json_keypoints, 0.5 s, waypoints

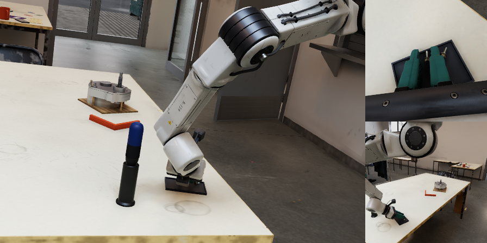R 617 -157 28, -37 -73 -57, -89 46 0, 17. Base. Camera 1103 1074 553, -33 -91 -27, -94 29 17
{"arm": {"points": [661.9, -69.5, 96.2, 633.4, -165.4, 27.5, 600.4, -148.5, 27.5]}, "base": [0.0, 0.0, 0.000]}

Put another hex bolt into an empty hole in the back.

{"arm": {"points": [663.2, -69.8, 89.5, 633.9, -165.5, 20.8, 601.0, -148.3, 20.8]}}
